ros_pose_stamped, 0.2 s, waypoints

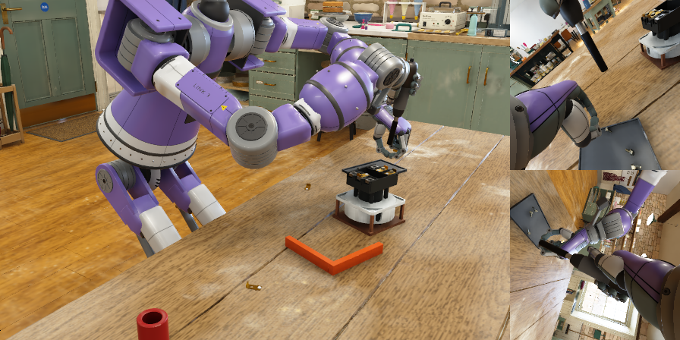R 540 220 1000, 60 69 -41, -74 67 6, 0, tips 65 96 79, 21 36 80, 5 32 72, -11 30 66. L 458 272 811, 2 0 -100, -99 13 -2, 0, tips 18 -39 107, 19 -52 108, 6 -44 68, -10 -41 60. Base. Camera 883 -948 1254, -53 77 -36, 82 57 0
right_pose: {position: {x: 0.5397, y: 0.2198, z: 1.0000}, orientation: {x: -0.326, y: 0.773, z: 0.242, w: 0.488}}
right_gripper: {position: 0.0000}
right_thumb: {thumb_x: 0.0650, thumb_y: 0.0959, thumb_z: 0.0787}
right_index: {index_x: 0.0212, index_y: 0.0363, index_z: 0.0798}
right_middle: {middle_x: 0.0053, middle_y: 0.0315, middle_z: 0.0716}
right_ring: {ring_x: -0.0107, ring_y: 0.0299, ring_z: 0.0661}
left_pose: {position: {x: 0.4581, y: 0.2722, z: 0.8110}, orientation: {x: -0.660, y: 0.752, z: -0.005, w: 0.007}}
left_gripper: {position: 0.0000}
left_thumb: {thumb_x: 0.0176, thumb_y: -0.0388, thumb_z: 0.1069}
left_index: {index_x: 0.0190, index_y: -0.0522, index_z: 0.1079}
left_middle: {middle_x: 0.0064, middle_y: -0.0436, middle_z: 0.0680}
left_ring: {ring_x: -0.0098, ring_y: -0.0413, ring_z: 0.0603}
base: {forward: 0.0000, left: 0.0000, turn_left: 0.000}

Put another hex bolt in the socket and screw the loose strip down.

right_pose: {position: {x: 0.5395, y: 0.2196, z: 1.0006}, orientation: {x: -0.326, y: 0.774, z: 0.241, w: 0.486}}
right_thumb: {thumb_x: 0.0640, thumb_y: 0.0957, thumb_z: 0.0796}
right_index: {index_x: 0.0212, index_y: 0.0361, index_z: 0.0776}
right_middle: {middle_x: 0.0052, middle_y: 0.0328, middle_z: 0.0689}
right_ring: {ring_x: -0.0109, ring_y: 0.0318, ring_z: 0.0629}
left_pose: {position: {x: 0.4599, y: 0.2698, z: 0.8130}, orientation: {x: -0.595, y: 0.804, z: -0.005, w: 0.006}}
left_gripper: {position: 0.0001}
left_thumb: {thumb_x: 0.0195, thumb_y: -0.0508, thumb_z: 0.0999}
left_index: {index_x: 0.0220, index_y: -0.0412, index_z: 0.0999}
left_middle: {middle_x: 0.0064, middle_y: -0.0443, middle_z: 0.0674}
left_ring: {ring_x: -0.0098, ring_y: -0.0413, ring_z: 0.0594}
